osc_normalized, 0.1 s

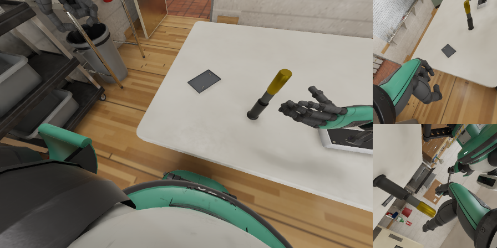R 446 -197 182, 64 77 -6, -77 64 -4, 96, tips 15 -12 123, 21 106 124, 4 106 125, -12 107 121, -28 104 102. L 405 410 316, 0 0 -100, -76 65 0, 16, tips 17 -25 106, 17 -68 108, 6 -43 74, -10 -41 66, -21 -40 59. Base. Head 19 54. Camera 135 23 481, 42 19 -89, 32 -95 -5

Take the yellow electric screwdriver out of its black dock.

[0.044, 0.052, -0.004, 0.000, 0.000, 0.000, -1.00, 0.000, 0.000, 0.000, 0.000, 0.000, 0.000, 0.000, 0.000, 0.000, 0.000, 0.000, 0.000, 0.000, 0.000, 0.000, 0.000, 0.000, 0.000, 0.000, 0.000, 0.000, 0.68, 0.000, 0.000, 0.000, 0.000, 0.000, 0.000, 0.000, 0.000, 0.000, 0.000, 0.000, 0.000, 0.000, 0.000, 0.000, 0.000, 0.000, 0.000, 0.000, 0.000]
